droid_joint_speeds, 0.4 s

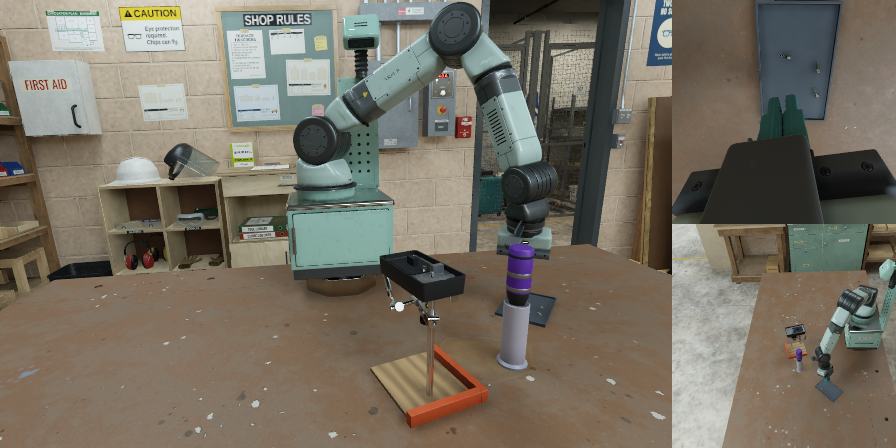R joints -64 52 -12 107 -135 -29 48, 233 367 69, -14 9 -99, 53 85 0, 6. Camera 917 -73 391, -97 7 -24, 8 100 -4

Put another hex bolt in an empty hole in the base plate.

[0.49, -0.43, 0.04, 0.17, 0.09, -0.46, -0.09, 1.00]
